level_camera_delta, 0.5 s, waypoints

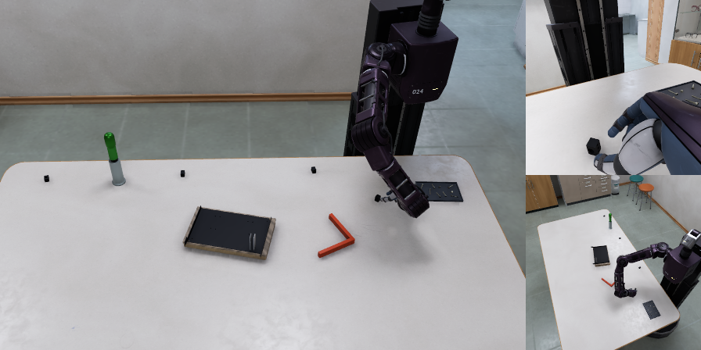R 424 1276 1340, -55 71 44, 63 0 78, 13, tips 13 21 105, 13 58 105, 5 36 62, -9 34 55, -18 33 50. Base. Camera 1328, 0 66 75, 100 -1 0

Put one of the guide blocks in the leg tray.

R489533529500501500499t500500500i500500500m500500500r500500500l500500499 B500500500
